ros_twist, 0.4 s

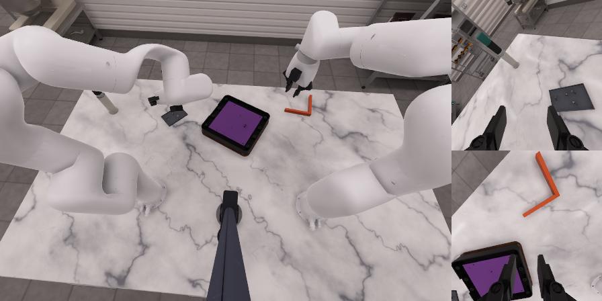R 500 -230 200, 0 1 -100, -65 -76 0, 32. L 390 305 201, 27 74 -62, 57 -64 -51, 60. Camera -98 5 787, 44 4 -90, 8 -100 0

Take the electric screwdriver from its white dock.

right_twist: {linear: {x: 0.000, y: 0.000, z: 0.000}, angular: {x: 0.00, y: 0.00, z: 0.00}}
right_gripper: {position: 0.032}
left_twist: {linear: {x: 0.030, y: 0.181, z: -0.023}, angular: {x: 0.28, y: -0.55, z: 0.26}}
left_gripper: {position: 0.060}
